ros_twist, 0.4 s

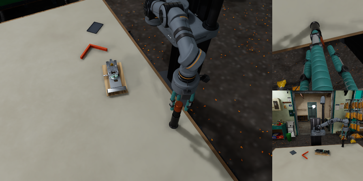R 348 500 196, 0 0 -100, 50 -86 0, 55. Base. Camera 740 888 1025, -25 -53 -81, -90 44 -2

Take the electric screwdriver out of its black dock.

twist: {linear: {x: 0.000, y: 0.000, z: -0.057}, angular: {x: 0.00, y: 0.00, z: 0.00}}
gripper: {position: 0.055}
cmd_vel: {linear: {x: 0.000, y: 0.000}, angular: {z: 0.000}}
